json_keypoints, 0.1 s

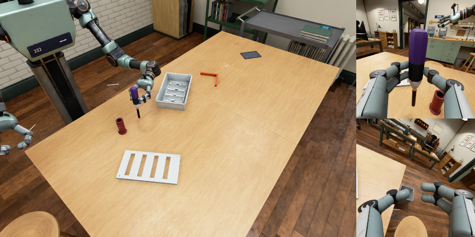R 701 -400 364, 92 -14 -36, 6 -87 49, 20, tips 0 -19 129, 12 18 131, -12 18 131. L 665 94 224, 40 -91 -11, -91 -41 2, 24, tips 0 22 145, 12 -20 146, -12 -20 146. Base. Camera 1317 -348 877, -45 52 -72, 76 65 -1
{"right": {"points": [590.6, -383.0, 406.8, 700.2, -382.7, 354.0, 702.5, -417.1, 373.2], "thumb": [0.0, -19.1, 129.0], "index": [11.5, 17.6, 130.8], "middle": [-11.5, 17.5, 130.8]}, "left": {"points": [616.8, 203.0, 237.0, 645.0, 84.9, 224.7, 685.4, 103.0, 223.7], "thumb": [0.0, 21.7, 145.4], "index": [11.5, -19.5, 146.4], "middle": [-11.5, -19.8, 145.9]}, "base": [0.0, 0.0, 0.000]}

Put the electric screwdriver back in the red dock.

{"right": {"points": [590.2, -383.5, 406.9, 699.8, -383.1, 354.1, 702.0, -417.5, 373.4], "thumb": [0.0, -18.4, 129.0], "index": [11.5, 17.2, 130.7], "middle": [-11.5, 17.2, 130.8]}, "left": {"points": [606.2, 186.5, 252.1, 635.1, 69.5, 241.5, 662.8, 80.2, 241.0], "thumb": [0.0, -1.4, 135.8], "index": [11.5, -1.8, 139.8], "middle": [-11.5, -1.9, 138.9]}}
